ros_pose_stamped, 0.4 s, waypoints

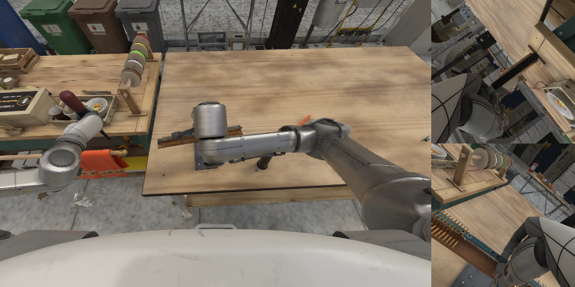R 479 55 169, 0 0 -100, 98 22 0, 0, tips 18 42 121, 19 61 123, 7 49 68, -11 46 60. L 520 459 235, 70 71 -10, -70 71 11, 0, tips 23 -66 114, 22 -45 69, 6 -43 70, -10 -39 65. Base. Head 0 58. Camera 123 5 683, 53 0 -85, 0 -100 0
right_pose: {position: {x: 0.4794, y: 0.0549, z: 0.1694}, orientation: {x: -0.626, y: -0.780, z: 0.001, w: 0.000}}
right_gripper: {position: 0.0000}
right_thumb: {thumb_x: 0.0183, thumb_y: 0.0418, thumb_z: 0.1213}
right_index: {index_x: 0.0191, index_y: 0.0606, index_z: 0.1228}
right_middle: {middle_x: 0.0069, middle_y: 0.0489, middle_z: 0.0675}
right_ring: {ring_x: -0.0109, ring_y: 0.0462, ring_z: 0.0600}
left_pose: {position: {x: 0.5203, y: 0.4592, z: 0.2348}, orientation: {x: -0.246, y: 0.701, z: 0.291, w: 0.602}}
left_gripper: {position: 0.0000}
left_thumb: {thumb_x: 0.0229, thumb_y: -0.0661, thumb_z: 0.1141}
left_index: {index_x: 0.0223, index_y: -0.0454, index_z: 0.0687}
left_middle: {middle_x: 0.0059, middle_y: -0.0426, middle_z: 0.0695}
left_ring: {ring_x: -0.0102, ring_y: -0.0395, ring_z: 0.0650}
base: {forward: 0.0000, left: 0.0000, turn_left: 0.000}
head: {pan: 0.000, tilt: 1.013}

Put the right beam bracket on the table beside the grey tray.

right_pose: {position: {x: 0.4794, y: 0.0541, z: 0.1697}, orientation: {x: -0.626, y: -0.780, z: 0.001, w: 0.001}}
right_gripper: {position: 0.0003}
right_thumb: {thumb_x: 0.0163, thumb_y: 0.0528, thumb_z: 0.1163}
right_index: {index_x: 0.0211, index_y: 0.0492, index_z: 0.1170}
right_middle: {middle_x: 0.0069, middle_y: 0.0481, middle_z: 0.0681}
right_ring: {ring_x: -0.0109, ring_y: 0.0454, ring_z: 0.0605}
left_pose: {position: {x: 0.5202, y: 0.4582, z: 0.2356}, orientation: {x: -0.247, y: 0.703, z: 0.290, w: 0.601}}
left_thumb: {thumb_x: 0.0238, thumb_y: -0.0698, thumb_z: 0.1117}
left_index: {index_x: 0.0223, index_y: -0.0493, index_z: 0.0626}
left_middle: {middle_x: 0.0060, middle_y: -0.0510, middle_z: 0.0651}
left_ring: {ring_x: -0.0106, ring_y: -0.0471, ring_z: 0.0584}
base: {forward: -0.0041, left: 0.0714, turn_left: -0.004}
